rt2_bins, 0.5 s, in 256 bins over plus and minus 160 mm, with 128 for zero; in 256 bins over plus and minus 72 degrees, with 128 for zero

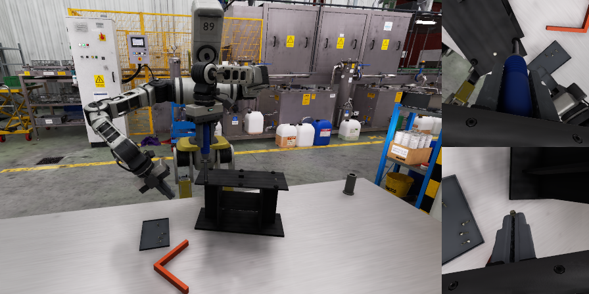R 482 -194 147, -5 57 -82, 2 82 57, 2. L 501 -75 335, -2 0 -100, 51 -86 -1, 30. Base. Camera 1197 -186 570, -92 21 -34, 22 97 1

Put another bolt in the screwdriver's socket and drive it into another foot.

0 115 162 159 140 182 81 254 128 128 127 128 128 128 254 128 128 128
